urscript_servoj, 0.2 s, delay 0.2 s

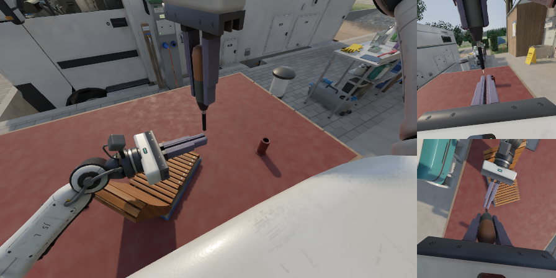R joints 124 34 -89 100 -59 104 -37, 389 -136 384, 0 0 -100, 96 28 0, 33. L joints 36 30 -54 117 -93 35 -36, 384 -125 240, 9 -98 -16, -100 -9 0, 4. Torso joints 348. Base. Head -25 50. Camera 140 -33 553, 58 -27 -77, -42 -91 0
servoj([2.1593, 0.5974, -1.5614, 1.7405, -1.0229, 1.8144, -0.6390]) # right
rq_move(189) # right
servoj([0.6242, 0.5228, -0.9368, 2.0334, -1.6306, 0.6117, -0.6245]) # left
rq_move(246) # left
set_torso([0.348])
set_base([0.000, 0.000, 0.0000])
set_head([-0.4376, 0.8723])

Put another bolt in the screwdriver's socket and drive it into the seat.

servoj([2.1550, 0.5903, -1.5647, 1.7465, -1.0252, 1.8037, -0.6143]) # right
rq_move(255) # right
servoj([0.6221, 0.5296, -0.9327, 2.0370, -1.6224, 0.6129, -0.6300]) # left
rq_move(241) # left
